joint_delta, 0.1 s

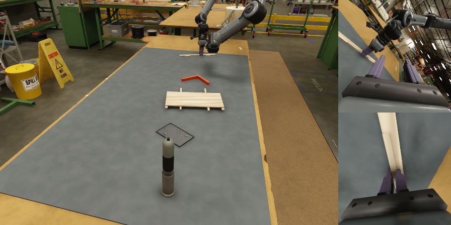R joints 45 22 -101 69 -48 -28 -62, 361 -131 18, 0 0 -100, 22 -98 0, 13. L joints 11 37 -55 74 -44 49 -138, 298 58 190, 0 -100 0, -71 0 71, 52. Torso joints 629. Base. Camera 420 1772 626, 9 -84 -54, -99 -12 1

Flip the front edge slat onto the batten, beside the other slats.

R505508504519488494510498
